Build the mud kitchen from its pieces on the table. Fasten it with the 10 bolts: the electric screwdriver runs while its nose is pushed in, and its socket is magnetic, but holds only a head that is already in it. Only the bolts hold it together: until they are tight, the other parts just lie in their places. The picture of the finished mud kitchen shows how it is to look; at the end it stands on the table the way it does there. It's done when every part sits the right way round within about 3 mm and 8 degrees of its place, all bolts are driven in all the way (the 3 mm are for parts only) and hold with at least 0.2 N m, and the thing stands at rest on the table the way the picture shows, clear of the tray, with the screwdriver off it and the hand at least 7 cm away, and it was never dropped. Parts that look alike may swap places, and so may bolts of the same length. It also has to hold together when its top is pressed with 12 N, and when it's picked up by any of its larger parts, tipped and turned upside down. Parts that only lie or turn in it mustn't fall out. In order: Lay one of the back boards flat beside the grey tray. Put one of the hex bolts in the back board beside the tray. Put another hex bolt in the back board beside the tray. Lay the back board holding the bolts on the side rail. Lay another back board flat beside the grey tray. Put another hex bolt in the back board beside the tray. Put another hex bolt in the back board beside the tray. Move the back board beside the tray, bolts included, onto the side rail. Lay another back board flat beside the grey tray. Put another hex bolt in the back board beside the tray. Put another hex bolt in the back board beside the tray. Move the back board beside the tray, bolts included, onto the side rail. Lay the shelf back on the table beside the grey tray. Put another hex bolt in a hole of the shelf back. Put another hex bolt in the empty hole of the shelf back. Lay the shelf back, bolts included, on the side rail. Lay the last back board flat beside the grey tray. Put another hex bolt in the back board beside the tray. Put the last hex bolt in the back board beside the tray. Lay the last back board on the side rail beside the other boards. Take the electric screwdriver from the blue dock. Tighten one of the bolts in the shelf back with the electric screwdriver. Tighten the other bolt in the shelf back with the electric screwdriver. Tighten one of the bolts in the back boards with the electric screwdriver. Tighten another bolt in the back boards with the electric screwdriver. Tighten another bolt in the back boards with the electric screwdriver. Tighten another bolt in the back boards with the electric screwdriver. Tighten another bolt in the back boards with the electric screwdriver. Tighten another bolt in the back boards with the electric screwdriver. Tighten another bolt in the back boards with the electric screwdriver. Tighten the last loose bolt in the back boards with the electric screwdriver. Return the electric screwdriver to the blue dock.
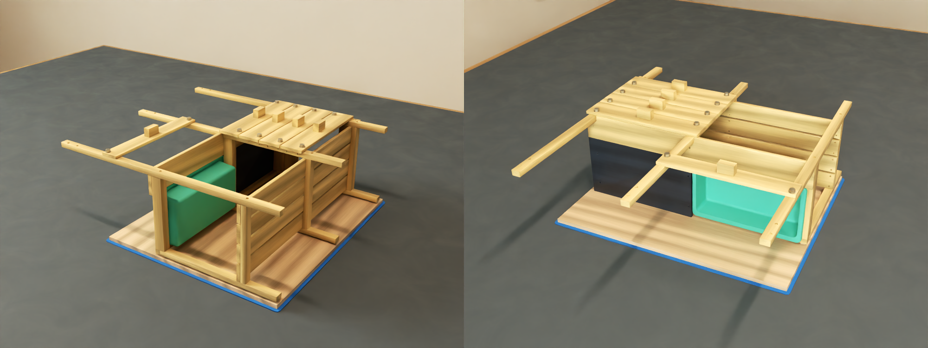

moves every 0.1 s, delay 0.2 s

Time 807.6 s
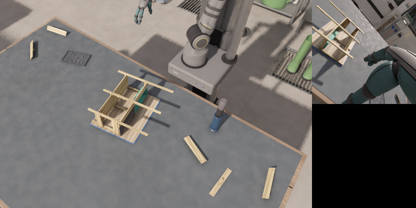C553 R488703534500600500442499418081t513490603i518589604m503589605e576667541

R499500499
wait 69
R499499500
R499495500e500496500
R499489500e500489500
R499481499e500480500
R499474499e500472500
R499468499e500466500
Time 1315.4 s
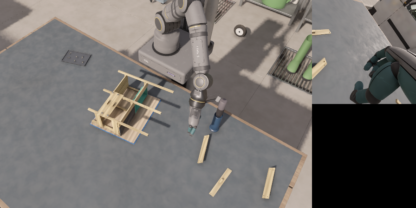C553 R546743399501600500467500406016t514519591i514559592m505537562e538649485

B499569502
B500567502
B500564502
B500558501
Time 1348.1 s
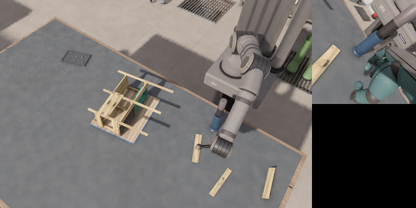C553 R568758389500600500530500595016t514519591i514559592m505536562e593676427

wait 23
R497501502500499500500
R491504505499497498500
R484511509499495497500
R476521514498493496500
R473530517499492497500
R474536517500494500500
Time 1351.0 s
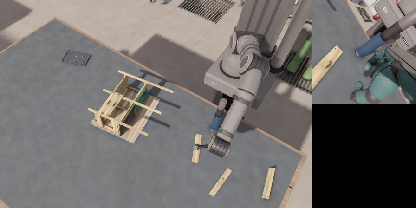C553 R565760391502600499527500596016t514519591i514559592m505536562e592677427

R479537514501497503500
R485533510501499504500
R491526507500500504500
R495519504
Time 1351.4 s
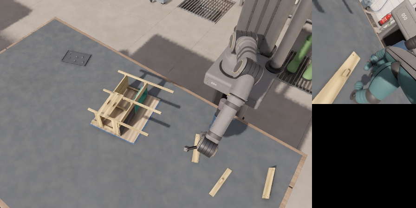C553 R556772396503600499519500598016t514519591i514559592m505536562e587683426

R498514503
R499510502
R499507502
R499505502
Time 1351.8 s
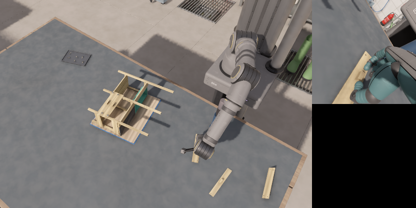C553 R553780398500600500519501598016t514519591i514559592m505536562e587688425

R499503501
R500502500
hold
Ri499501500
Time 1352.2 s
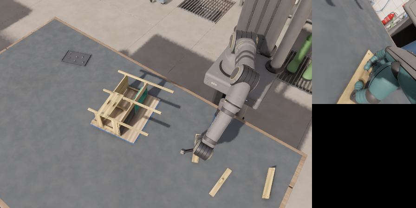C553 R553783399500600499519501598016t514519591i514559591m505536562e586689424

hold
Ri499501501
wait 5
Ri499501502
Rt500501500i500500501
Rt500504499i500497499m500500499
Rt501505499i501496499m500500497
Rt501505499i501495499
Rt500504499m500500497
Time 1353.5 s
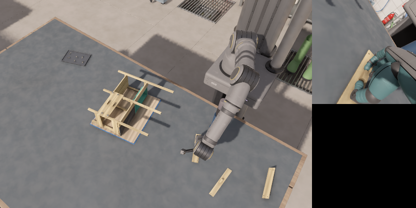C553 R553783398500600500519501598013t514521590i514558591m505537562e586689424

Rt500503499i500497499m500500497
Rt500503499
Ri500497500m500500497
Rt500503500
Ri500496500m500500498
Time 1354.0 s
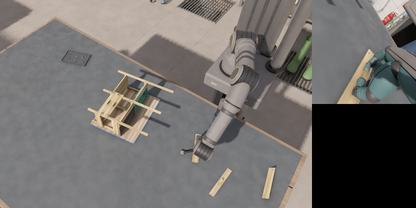C553 R553783398500600499519501598007t514526589i515554590m505537557e586689424

Rt501504499m500500498
Ri501496499
Rm500501498
Ri501495498
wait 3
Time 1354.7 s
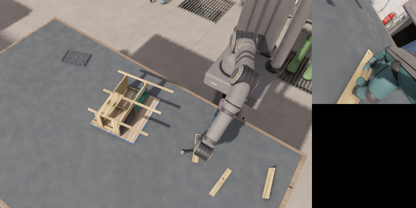C553 R553783398500600499519501598006t515527590i515553591m505538553e586689424

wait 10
R499499500
R499495501
R500490501
R500485501
R499480501
R498473501
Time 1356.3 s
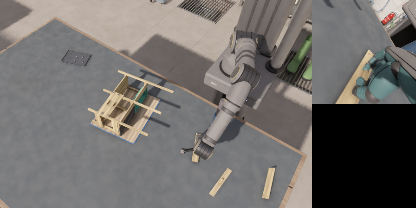C553 R553781399500600499519501598006t515526590i515553591m505538553e587688425

R498463502
R498453501501500500500
R499445501
R500442501
